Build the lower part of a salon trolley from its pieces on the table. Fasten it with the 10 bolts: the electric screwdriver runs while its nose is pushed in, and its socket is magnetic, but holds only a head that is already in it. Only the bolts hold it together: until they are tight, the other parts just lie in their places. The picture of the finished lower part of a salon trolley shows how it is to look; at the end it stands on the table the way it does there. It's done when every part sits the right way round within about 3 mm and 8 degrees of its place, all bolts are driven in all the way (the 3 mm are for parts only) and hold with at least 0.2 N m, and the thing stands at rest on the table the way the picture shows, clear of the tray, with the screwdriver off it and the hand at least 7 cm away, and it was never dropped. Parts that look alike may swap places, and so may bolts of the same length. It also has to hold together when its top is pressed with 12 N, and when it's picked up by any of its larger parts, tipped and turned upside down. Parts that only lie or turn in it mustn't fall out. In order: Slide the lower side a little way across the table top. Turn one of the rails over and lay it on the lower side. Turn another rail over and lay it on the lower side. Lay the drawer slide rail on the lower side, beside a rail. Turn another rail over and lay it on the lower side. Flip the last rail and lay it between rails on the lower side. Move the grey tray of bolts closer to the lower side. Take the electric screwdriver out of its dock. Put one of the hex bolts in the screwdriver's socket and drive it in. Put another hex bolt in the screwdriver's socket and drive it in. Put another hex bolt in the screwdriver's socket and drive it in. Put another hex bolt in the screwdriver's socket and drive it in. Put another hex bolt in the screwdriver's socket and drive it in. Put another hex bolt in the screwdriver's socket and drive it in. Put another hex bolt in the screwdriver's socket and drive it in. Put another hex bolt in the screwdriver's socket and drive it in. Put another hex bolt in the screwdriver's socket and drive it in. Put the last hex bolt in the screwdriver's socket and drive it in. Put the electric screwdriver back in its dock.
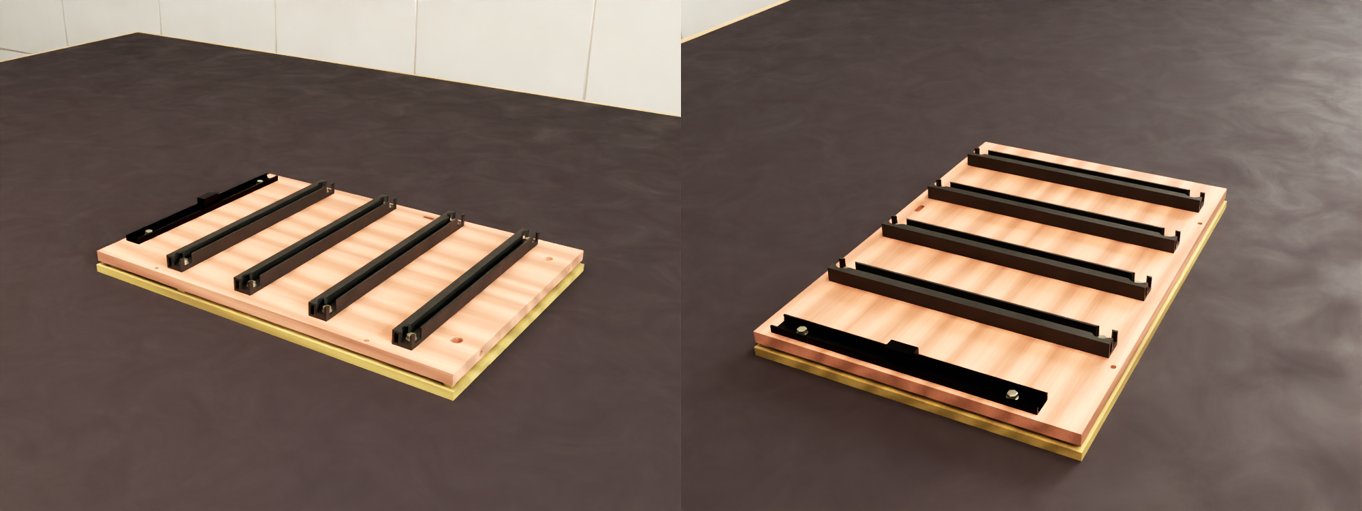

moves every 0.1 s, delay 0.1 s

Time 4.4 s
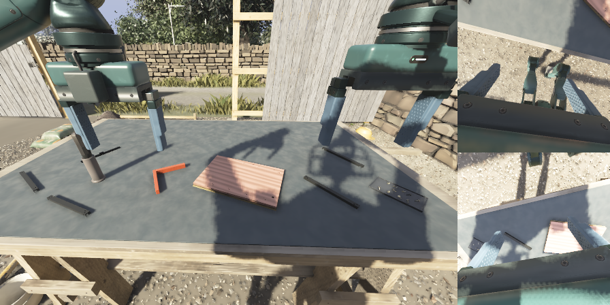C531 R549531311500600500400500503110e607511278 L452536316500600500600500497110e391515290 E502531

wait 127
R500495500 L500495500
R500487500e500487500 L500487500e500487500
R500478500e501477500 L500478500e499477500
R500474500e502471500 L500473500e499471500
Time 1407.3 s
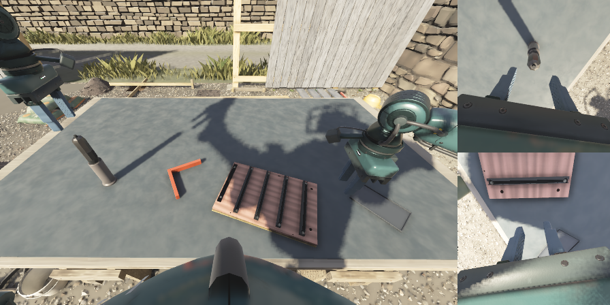C543 R573593319500600500515500599033e625546265 L385564350501600500518500402058e375524277 E500543

hold
hold
hold
hold
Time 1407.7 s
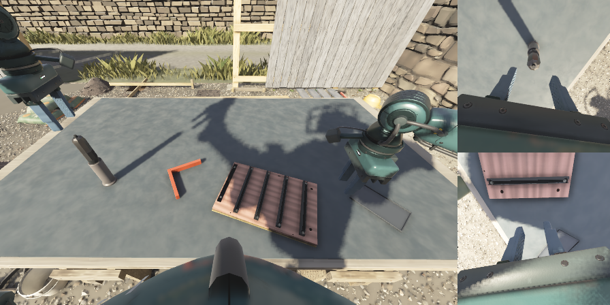C543 R573593319500600500515500599033e625546265 L385564350501600500518500402058e375524277 E500543

hold
hold
hold
hold
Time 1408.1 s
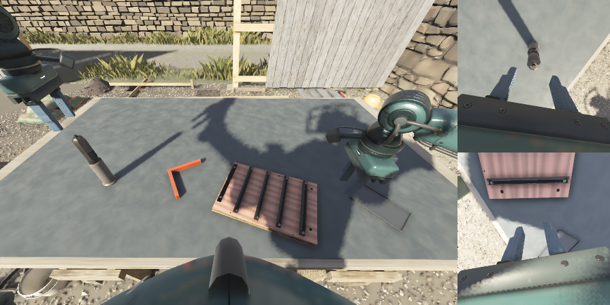C543 R573593319500600500515500599033e625546265 L385564350501600500518500402058e375524277 E500543

done
